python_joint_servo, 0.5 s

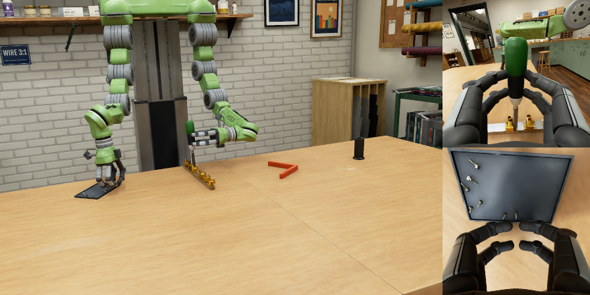R joints 19 14 21 61 44 -116 -126, 546 -328 779, 6 8 -99, -83 56 -1, 9, tips 18 -13 131, 18 12 131, -18 12 130, -18 -12 130. L joints 8 -3 30 48 128 -116 15, 476 -2 899, 5 -100 1, -99 -5 -14, 22, tips 19 18 145, 18 -20 145, -18 -19 145, -18 19 145. Torso joints 728. Base. Camera 1921 -415 1242, -91 34 -25, 36 93 -5
right.servo_j([0.324, 0.237, 0.372, 1.071, 0.774, -2.022, -2.191])
right.gripper.move(0.009)
right.move_thumb(0.018, -0.013, 0.131)
right.move_index(0.018, 0.012, 0.131)
right.move_middle(-0.018, 0.012, 0.130)
right.move_ring(-0.018, -0.012, 0.130)
left.servo_j([0.133, -0.051, 0.518, 0.837, 2.238, -2.028, 0.267])
left.gripper.move(0.022)
left.move_thumb(0.019, 0.018, 0.145)
left.move_index(0.018, -0.020, 0.145)
left.move_middle(-0.018, -0.019, 0.145)
left.move_ring(-0.018, 0.019, 0.145)
torso.move(0.728)
base.move(0.000, 0.000, 0.000)

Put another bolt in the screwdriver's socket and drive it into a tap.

right.move_index(0.018, 0.012, 0.130)
right.move_ring(-0.018, -0.012, 0.131)
left.servo_j([0.130, -0.020, 0.509, 0.805, 2.237, -2.034, 0.305])
left.gripper.move(0.007)
left.move_thumb(0.019, -0.013, 0.128)
left.move_index(0.017, 0.024, 0.118)
left.move_middle(-0.019, 0.025, 0.117)
left.move_ring(-0.019, -0.025, 0.116)
